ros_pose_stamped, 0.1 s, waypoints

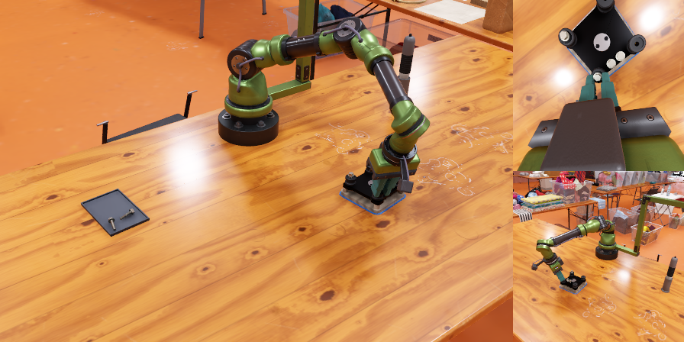R 479 24 64, -33 13 -93, 38 93 0, 14. Camera 1199 -852 815, -68 50 -54, 59 81 1
pose: {position: {x: 0.4789, y: 0.0242, z: 0.0643}, orientation: {x: -0.190, y: -0.965, z: -0.034, w: 0.178}}
gripper: {position: 0.0135}

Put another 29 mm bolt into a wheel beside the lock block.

pose: {position: {x: 0.4789, y: 0.0243, z: 0.0653}, orientation: {x: -0.190, y: -0.965, z: -0.034, w: 0.177}}
gripper: {position: 0.0205}
